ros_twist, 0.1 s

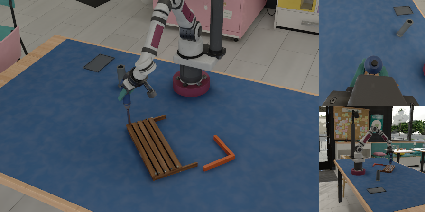R 372 -115 167, -17 -56 -81, -96 29 0, 30. Camera 1446 665 1130, -68 -40 -61, -46 88 -6

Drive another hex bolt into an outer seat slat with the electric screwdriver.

twist: {linear: {x: 0.006, y: 0.003, z: 0.009}, angular: {x: 0.00, y: 0.00, z: 0.00}}
gripper: {position: 0.001}
